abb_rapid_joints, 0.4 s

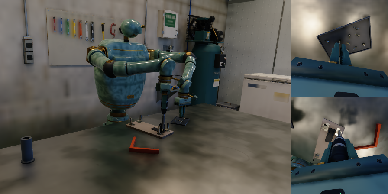R joints 87 17 -68 61 113 -123 37, 619 -147 175, 0 0 -100, 71 -70 0, 33. L joints 103 28 -124 93 110 -67 -104, 501 161 38, 0 0 -100, -11 -99 0, 6. Torso joints 284. Base. Camera 1353 -945 447, -72 66 -21, 67 75 4
T_ROB_R: MoveAbsJ [86.8,17.3,-67.7,60.9,112.9,-123.4,37.3], vmax, fine, tool0;
T_ROB_R: g_MoveTo 32.8;
T_ROB_L: MoveAbsJ [103.0,27.7,-124.4,93.1,109.8,-67.0,-103.9], vmax, fine, tool0;
T_ROB_L: g_MoveTo 5.9;
Set_torso [283.8];
Set_base [0.0,0.0,0.0];

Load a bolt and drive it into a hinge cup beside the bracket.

T_ROB_R: MoveAbsJ [86.6,17.4,-67.7,61.2,112.6,-123.1,37.2], vmax, fine, tool0;
T_ROB_R: g_MoveTo 0.0;
T_ROB_L: MoveAbsJ [102.5,27.7,-124.5,92.9,109.3,-66.7,-104.0], vmax, fine, tool0;
T_ROB_L: g_MoveTo 8.0;
Set_base [0.0,0.2,0.0];
